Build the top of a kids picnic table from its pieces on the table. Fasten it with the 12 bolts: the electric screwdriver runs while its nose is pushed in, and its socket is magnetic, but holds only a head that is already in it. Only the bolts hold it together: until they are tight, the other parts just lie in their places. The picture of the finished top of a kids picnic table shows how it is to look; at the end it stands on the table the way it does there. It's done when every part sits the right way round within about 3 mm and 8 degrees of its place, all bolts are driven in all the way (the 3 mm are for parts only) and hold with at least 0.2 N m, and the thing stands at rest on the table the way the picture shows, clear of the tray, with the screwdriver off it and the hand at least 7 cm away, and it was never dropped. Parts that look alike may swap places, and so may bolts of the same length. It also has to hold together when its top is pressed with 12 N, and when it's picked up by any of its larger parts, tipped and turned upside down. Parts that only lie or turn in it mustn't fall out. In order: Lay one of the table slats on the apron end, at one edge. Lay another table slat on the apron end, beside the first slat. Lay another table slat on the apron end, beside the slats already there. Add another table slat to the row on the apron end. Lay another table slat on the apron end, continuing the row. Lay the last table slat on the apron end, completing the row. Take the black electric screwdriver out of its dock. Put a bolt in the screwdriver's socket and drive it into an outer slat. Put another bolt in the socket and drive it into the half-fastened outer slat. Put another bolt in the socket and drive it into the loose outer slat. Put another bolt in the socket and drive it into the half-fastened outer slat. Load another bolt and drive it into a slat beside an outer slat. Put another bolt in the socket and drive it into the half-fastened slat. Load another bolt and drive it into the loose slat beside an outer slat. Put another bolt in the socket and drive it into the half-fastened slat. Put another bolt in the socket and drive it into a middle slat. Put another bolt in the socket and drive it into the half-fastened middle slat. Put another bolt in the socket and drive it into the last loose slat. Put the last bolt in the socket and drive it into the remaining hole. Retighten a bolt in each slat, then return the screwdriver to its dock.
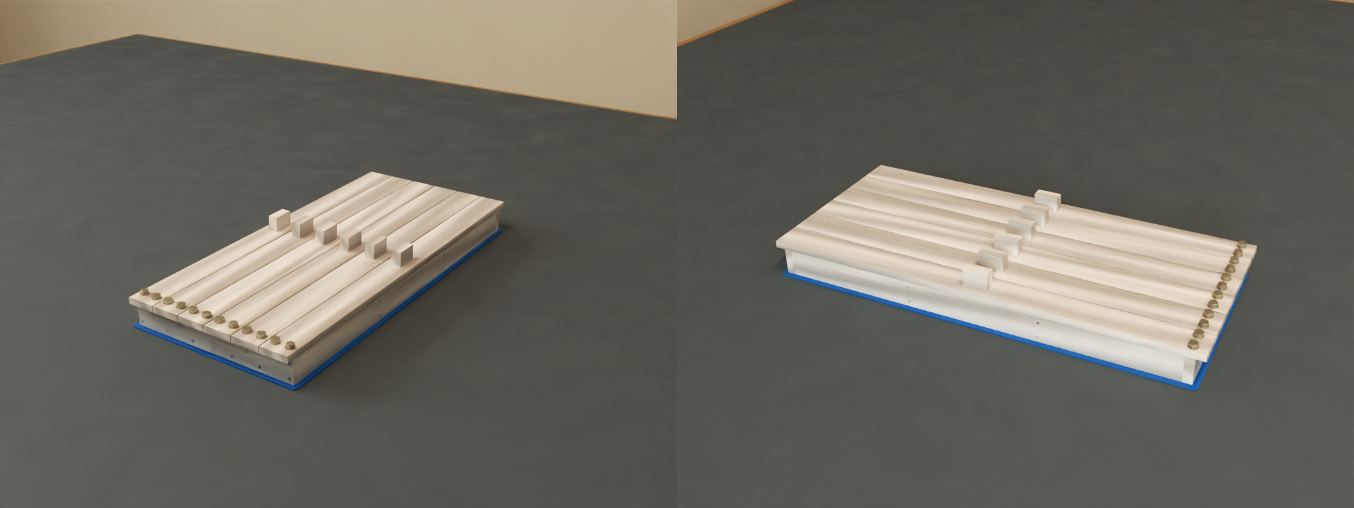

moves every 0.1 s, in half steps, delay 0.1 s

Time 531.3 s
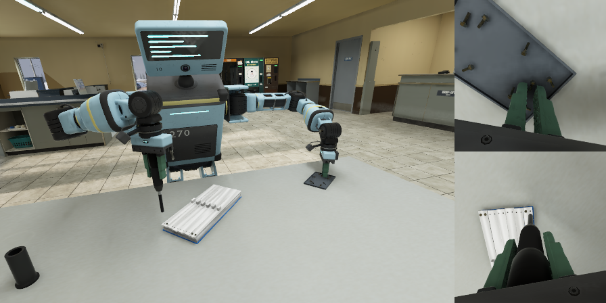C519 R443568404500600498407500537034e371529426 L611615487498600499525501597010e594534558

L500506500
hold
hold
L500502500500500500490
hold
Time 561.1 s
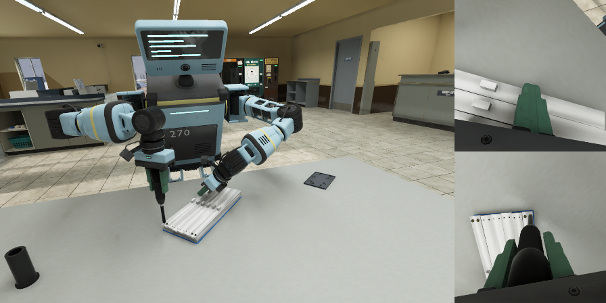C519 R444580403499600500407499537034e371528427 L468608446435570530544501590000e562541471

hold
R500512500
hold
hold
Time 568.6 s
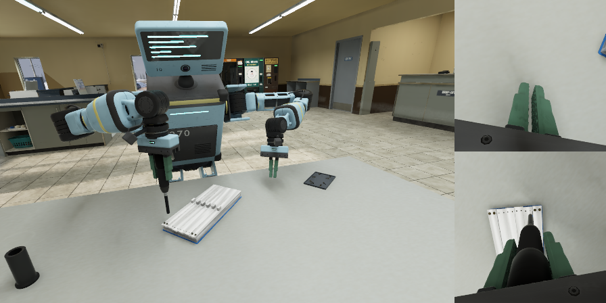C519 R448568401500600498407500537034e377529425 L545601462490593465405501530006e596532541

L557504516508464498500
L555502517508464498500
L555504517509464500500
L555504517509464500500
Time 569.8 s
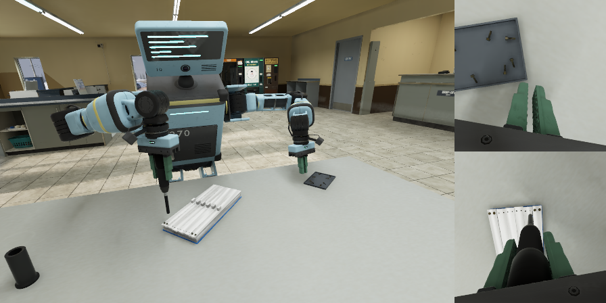C519 R448568401500600498407500537034e377529425 L581603473509599486413501451009e594535555

L554502518507464505500
L554502518507464505500
L553502516506464506500
L551502517506464506500
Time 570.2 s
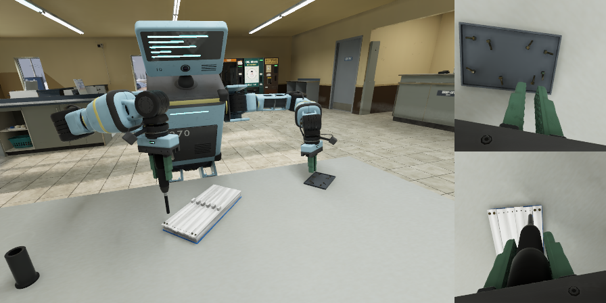C519 R448568401500600498407500537034e377529425 L593603477507600493430501429013e594535556

L551500517506464506503
L548506516506466506500
L543520515504470507496
L534528511503476505500
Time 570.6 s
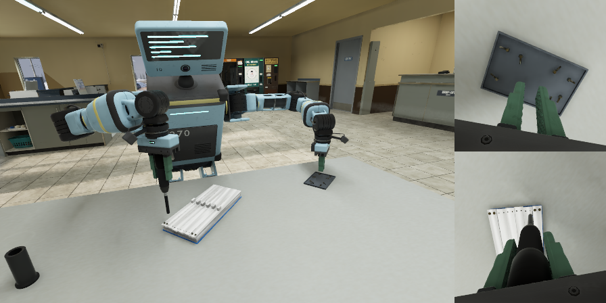C519 R448568401500600498407500537034e377529425 L604604480503600499451501413016e594535556

L519528505
L508522502500496500500
hold
L501502502
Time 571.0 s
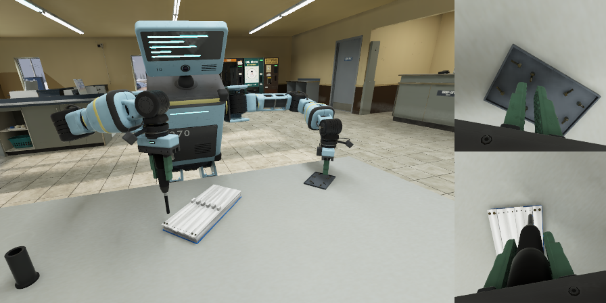C519 R449568401499600498407500537034e377529425 L609610482500600501461501408012e594535555

hold
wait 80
L500502500
L500510500
L500518500
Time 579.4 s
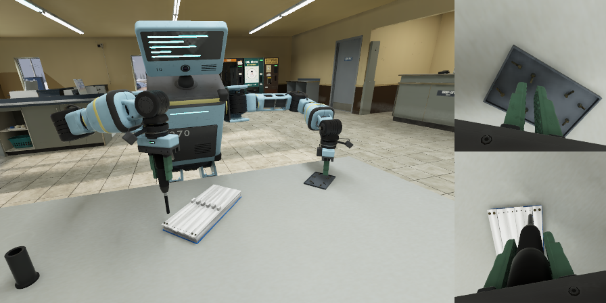C519 R448568401500600498407500537034e377529425 L609610482501600500461501408012e594535555

L502518499
L502514499
L500510500
L500508500
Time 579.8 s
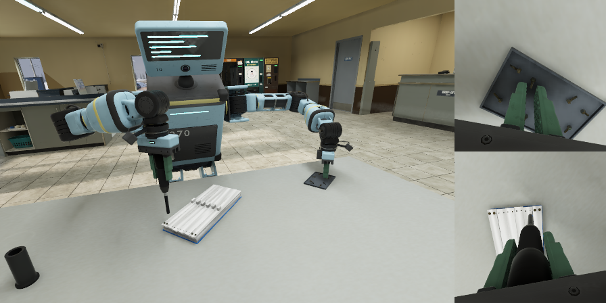C519 R449568401500600498407500537034e377529425 L609614482500600501461501408012e595535554

L500506500
L500506500
L500506500
L500504500
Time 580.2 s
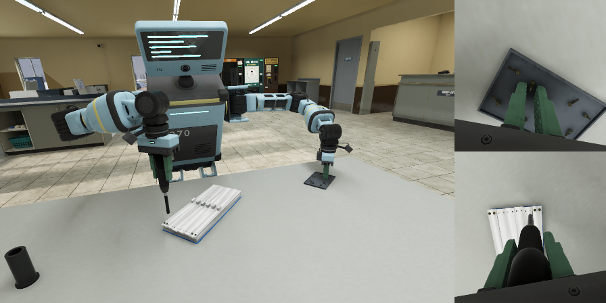C519 R448568401500600498407500537034e377529425 L609615482501600500461501408012e595535553

L500502500
L500502500500500500488
hold
hold
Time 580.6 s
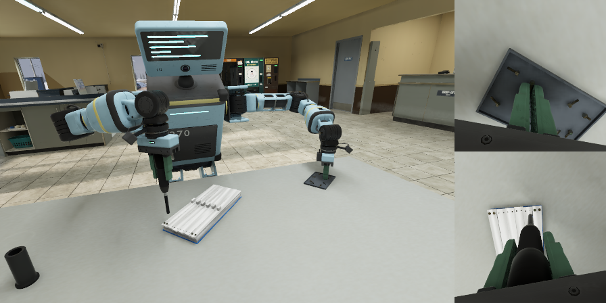C519 R448568401500600498407500537034e377529425 L609616482501600500461500408002e595535553

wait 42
L501498502
L501486502
L496470497499504498500
L489452492499514498500
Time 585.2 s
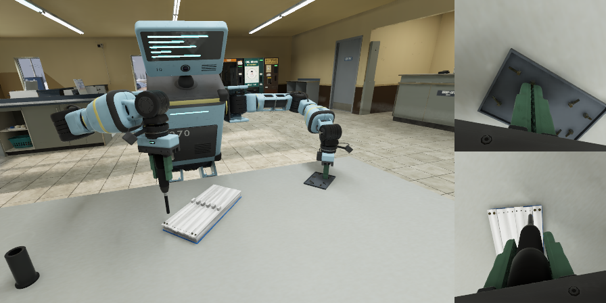C519 R449568401499600498407500537034e377529425 L609615482501600500461501408002e595535554

L482448489498522497500
L476462486497530495500
L471482484497534495500
L469494481497536495500
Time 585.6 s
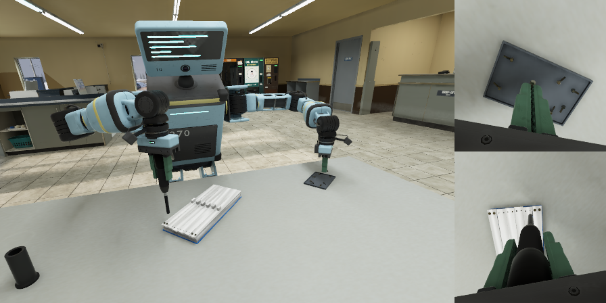C519 R448568401500600498407500537034e377529425 L606605480504600498447501415002e594534556

L470498480495536496500
L471498482495536496500
L471498482495538496500
L469498481494536497500
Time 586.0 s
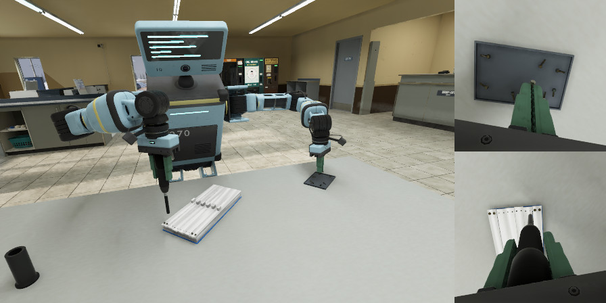C519 R448568401499600498407500537034e377529425 L599604476506600494426501432002e595534555

L467500482494536497500
L467500482494536497500
L469498481494536497500
L469498481494536497500
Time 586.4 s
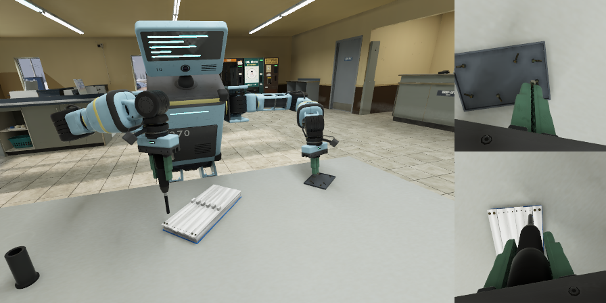C519 R448568401500600498407500537034e377529425 L592604472507599488411501455002e595534554

L470498483495536498500
L467498482493536499500
L466498480491536500500
L466498480493536499500
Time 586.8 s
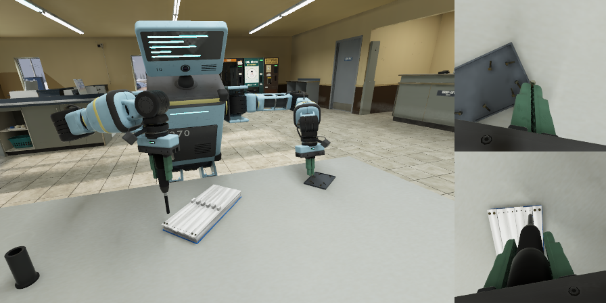C519 R449568401500600498407500537034e377529425 L585603468504598482402501481002e595534552

L464498481491536500500
L464498481491536500500
L462498482491536500500
L461498480489536501500
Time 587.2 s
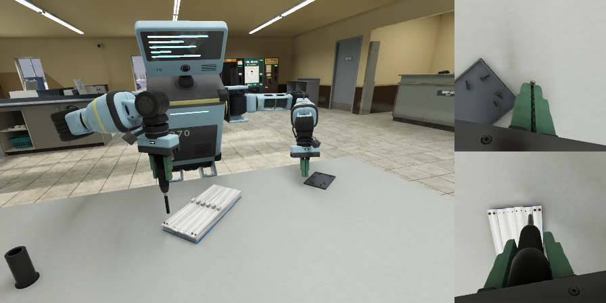C519 R449568401500600498407500537034e377529425 L578603463499597475400501508002e595534551

L462498478489534504500
L459496477489534504500
L459496480490536503500
L457496481490536506500
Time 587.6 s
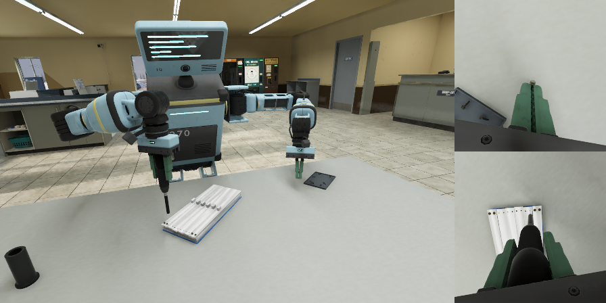C519 R449568401499600498407500537034e377529425 L569602459490594469406501534002e596534548

L458496478490534506500
L456496479488534507500e502494476
L453496478489534509500
L453496478490534510500
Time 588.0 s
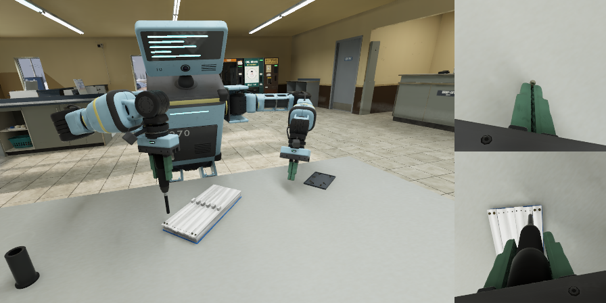C519 R449568401499600498407500537034e377529425 L560602454477591466418501558002e596534544

L454498480490534510500
L453496478488534511500
L452496479491534512500e499498462
L451496477492532514500
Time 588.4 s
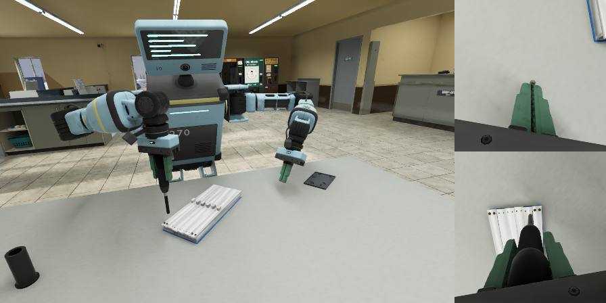C519 R448568401499600498407500537034e377529425 L550601449462586466436501577002e596534538

L451496477490532515500
L449496478491532517500
L449494478491532517500e495504450
L447494479492532518500
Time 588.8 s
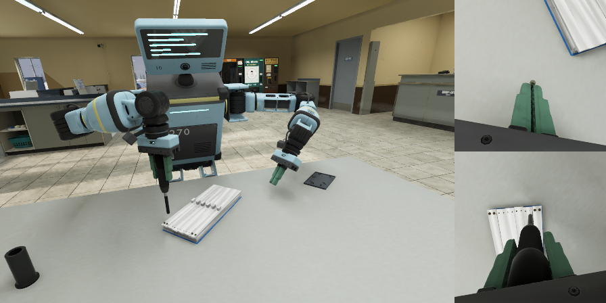C519 R449569401499600498407500537034e377528425 L539600444445579472456501590002e595535529

L446492478495530519500
L444494479496530521500
L445496480496530521500
L444494479497530523500
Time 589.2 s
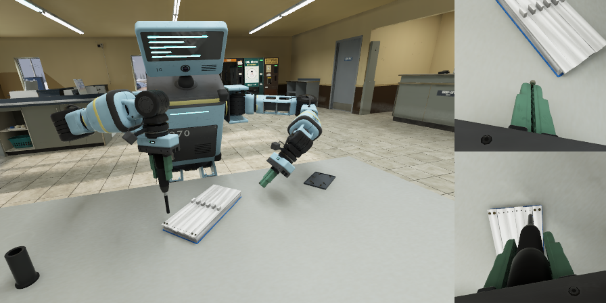C519 R448568401500600498407500537034e377529425 L527599440429569484478501598002e593537517

L446492478497528523500
L443492477498528524500
R502496503 L443492477500528525500
R508494509 L442492478502528524500e457528432
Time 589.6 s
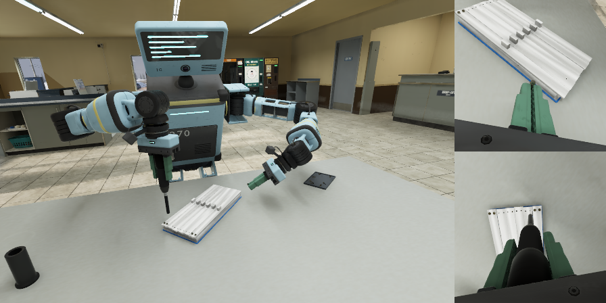C519 R449568401499600498407500537034e377529425 L515597435417555500500501600002e588544503

R520488519 L442492478503526526500
R535478533e524468498 L444492479505524525500
R549472546 L444492479506524527500e439536436
R560466558 L442488478507524528500
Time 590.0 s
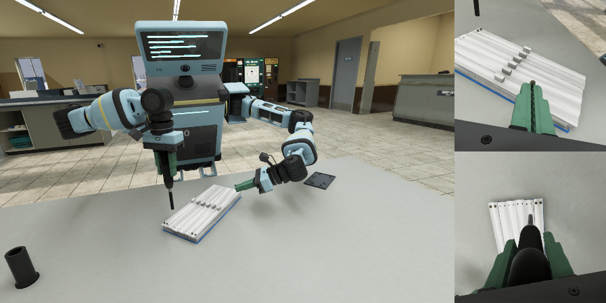C519 R453566405500600498407500538034e380526425 L502595430409538518520501598002e578552489

R566462564e556464501 L439488477509522527500
R564468565e556456505 L432498485511522524500
R562462561 L432494493507518521500
R557466557 L433496503506512515500
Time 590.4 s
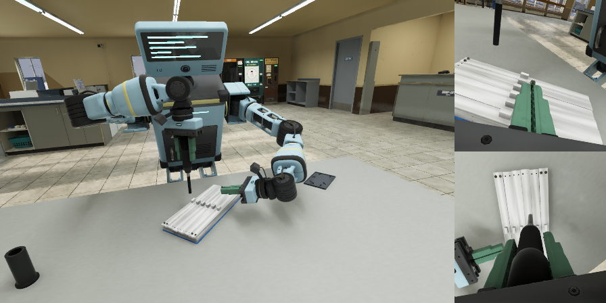C519 R466559419499600498407500537034e391518425 L489594425409518537537500593002e561560475

R546482545 L441504513505506509500
R529498527 L457502513
R511508512 L474500510501502502500
R502508503
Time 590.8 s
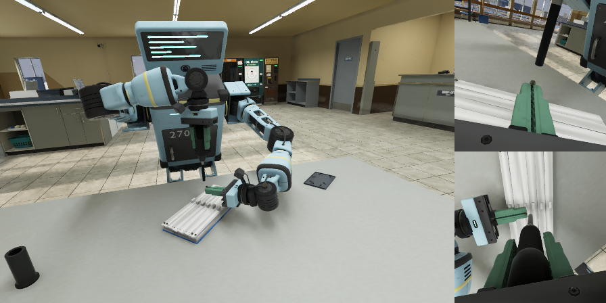C519 R476555429499600498407500537034e401514427 L476593427410509543543501590002e553564471

L498500501500500500500
hold
hold
R500498500
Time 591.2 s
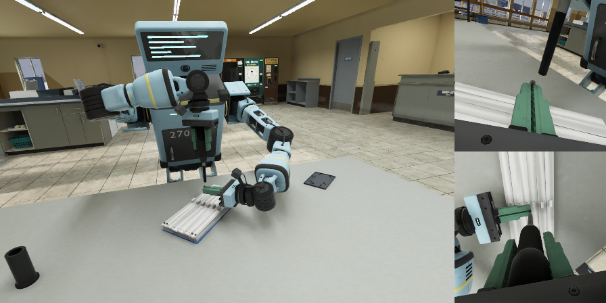C519 R476556429499600498407500537034e401514427 L475593427410509543543501590002e552564471

hold
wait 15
R498502497
R494508494
R494510494
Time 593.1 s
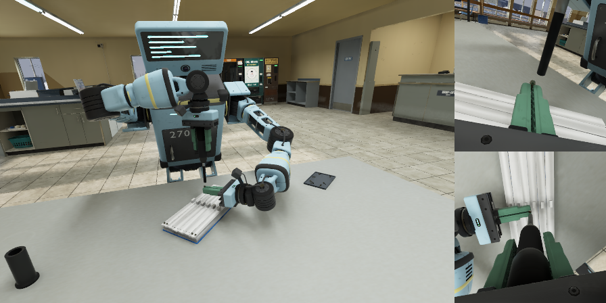C519 R476557428499600498407500537034e401515427 L475593427410509543543501590002e552564471

R495508496
R498506497
R499504498
R500502500
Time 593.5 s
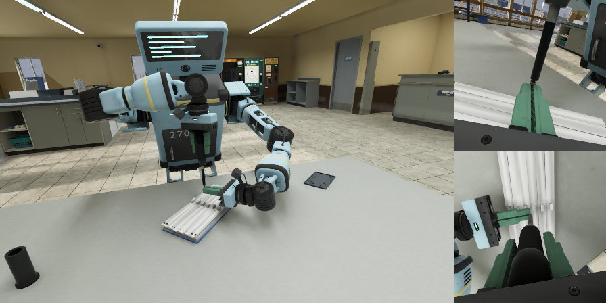C519 R475559427499600498407500537034e400516426 L475593427410509543543501590002e552564471

R500502500
R502502499
L498498501
R502502499
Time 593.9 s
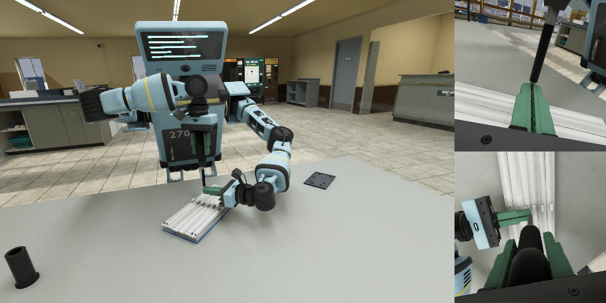C519 R476559427499600498407500538034e400516426 L475594427410509543543500590002e552564471

L500498500
R502500499
R502502499
R500504500
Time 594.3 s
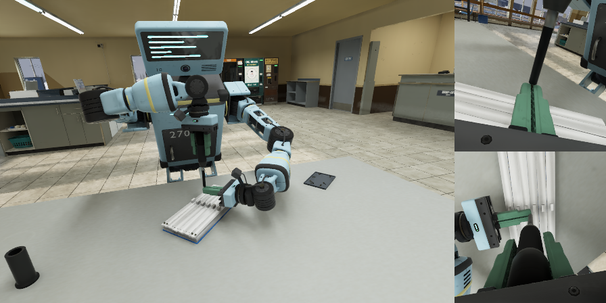C519 R476560427499600498407500537034e400516426 L475593427410509543543500590002e552564471

R500506500
R500506500
R500506500
R498508501
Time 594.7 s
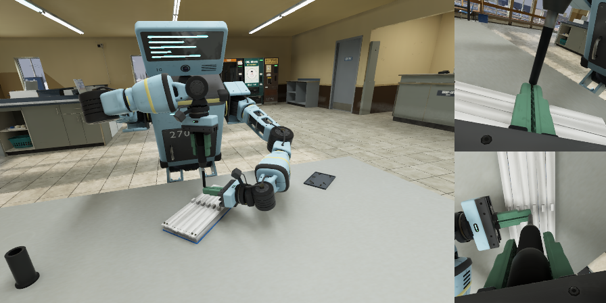C519 R476560427499600499407500537034e400517426 L475594427410509543543500590002e552564471

R498508501
R500508500
hold
hold
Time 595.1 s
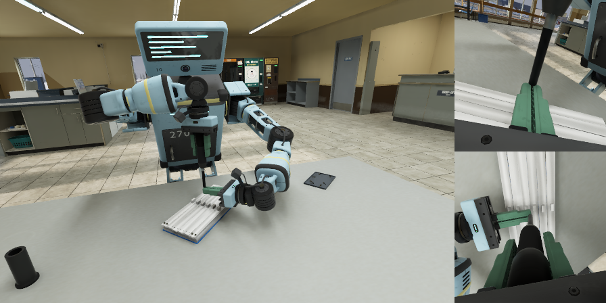C519 R476561427499600498407500537034e400517426 L475594427410510543543500590002e552564471

hold
hold
hold
hold
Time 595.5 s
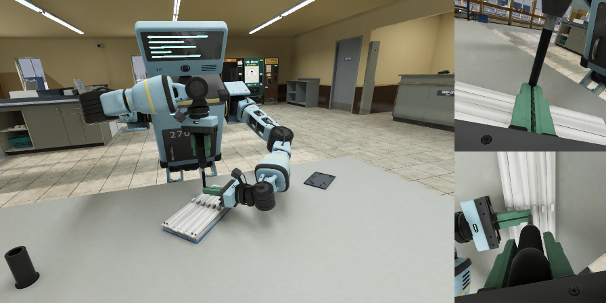C519 R476561427499600498407500537034e400517426 L475594427410509543543501590002e552564471

hold
hold
hold
hold
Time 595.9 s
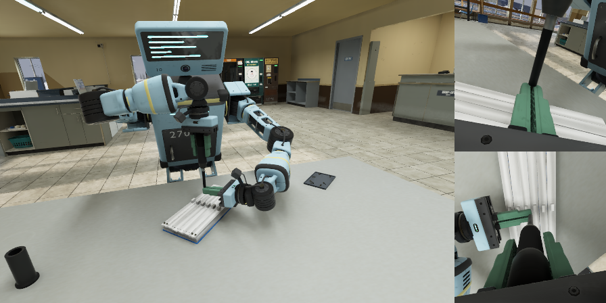C519 R476561427500600498407500537034e400517426 L475594427410509543543501590003e552564471

hold
hold
hold
hold
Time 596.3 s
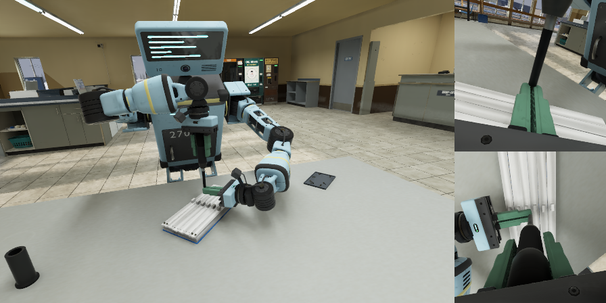C519 R476561427500600498407500537034e400517426 L475594427410509543543501590003e552564471

hold
hold
hold
hold
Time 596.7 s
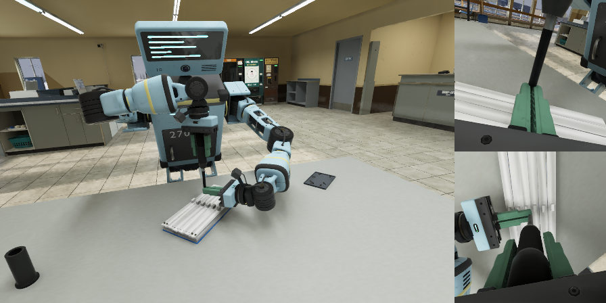C519 R476561427500600498407500537034e400517426 L475594427410509543543501590003e552564471

hold
hold
hold
L500498500501500502514
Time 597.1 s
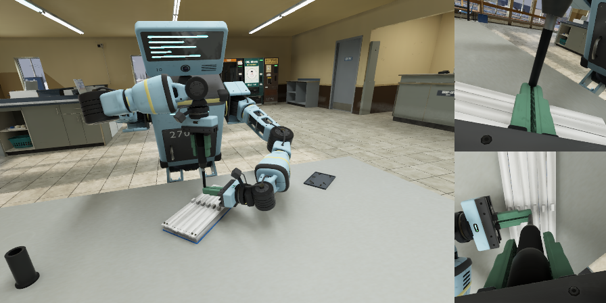C519 R476561427500600498407500537034e400517426 L475594427410509543543501590003e552564471

L500498500501500502509
hold
hold
R498496501 L503504501
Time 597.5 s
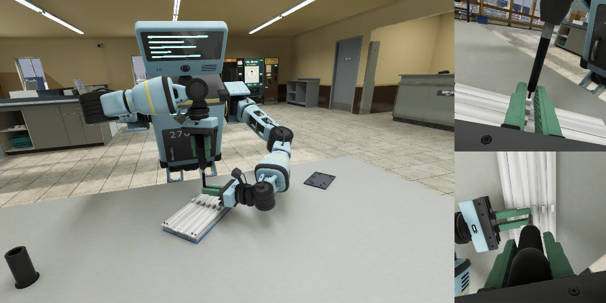C519 R476562427499600498407500537034e400518426 L475593427410509543543501590012e552564471

R493490495 L508506498499500498500
R481488483 L514508497497500495500
R463496463 L515514506492500486503
R445508448 L511518515489500476497e531468506
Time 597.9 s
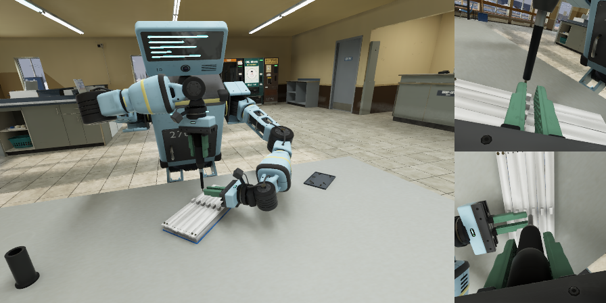C519 R473561425499600498407500537034e398517426 L477594427410512543543501590012e552564471

R435520438501500502500 L501518522486500471500
R429526432 L494516526485500469500
R429530432 L489516529486500471500
R436530440 L487512530486500471500
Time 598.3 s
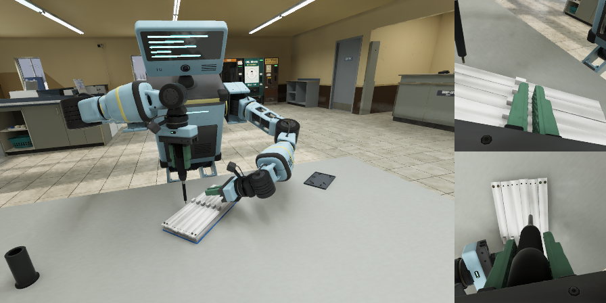C519 R459566411499600499407499537034e386521425 L477598432415535541543501590007e560557473

R452530456501500502500 L490512531485500469500
R470530471 L492512530483500470493
R486528487500500500500 L491514528484500472500
R494520494 L491516528487500473500
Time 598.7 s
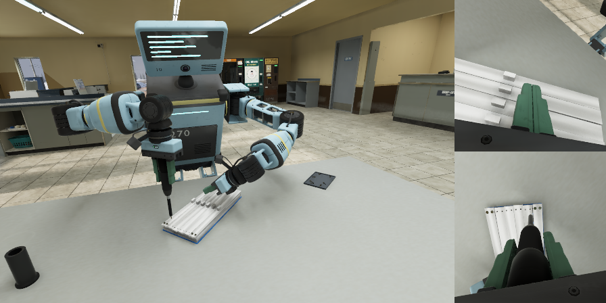C519 R450573402498600500407499537034e378525425 L474601439425557535544502590000e564548474

R497510499 L492520523489500476500
L495522516493500483500e493476492
L498520508
L499516503498500497500
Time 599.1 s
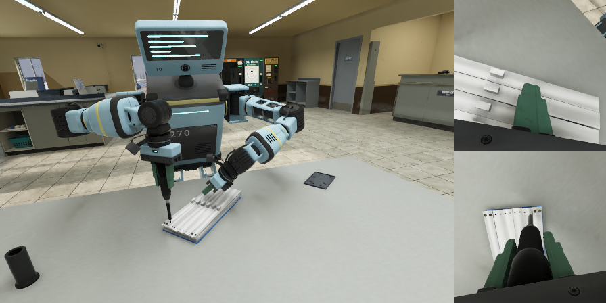C519 R449575402499600499407499537034e377527425 L473605443435570531544501590000e564541473

hold
L500502500
hold
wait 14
R498500497
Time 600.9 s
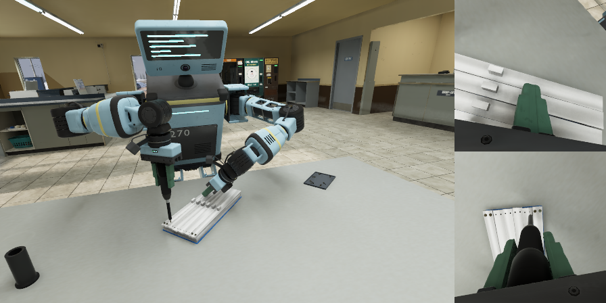C519 R449575402499600499407499537034e377526425 L473607443436570530544501590000e564541473

R499502494
R498504492
hold
R499502498
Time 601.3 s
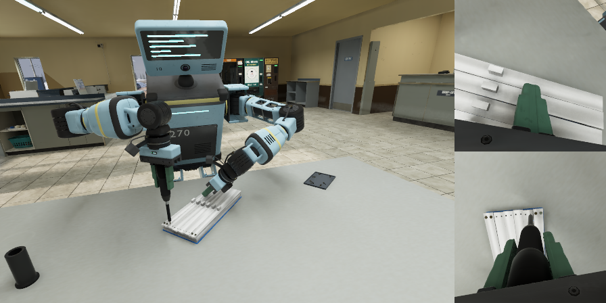C519 R449576400499600499407499537034e377527425 L473607443436570530544501590000e564541473

R499502498
hold
R498500501
R499502503
